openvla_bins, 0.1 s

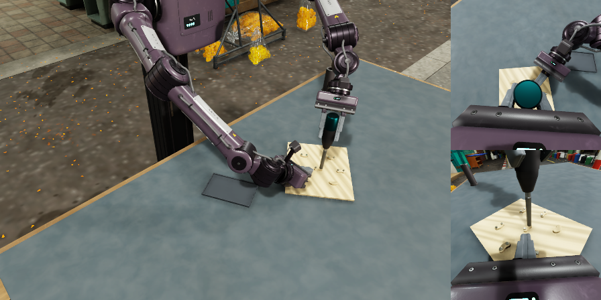R 256 65 1099, 71 3 70, 60 50 -63, 0. L 298 -41 1026, -19 98 11, -94 -21 26, 35. Base. Camera 772, -1 -77 -64

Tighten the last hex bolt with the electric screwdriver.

128 128 128 128 128 128 0 128 128 128 128 128 128 0 128 128 128
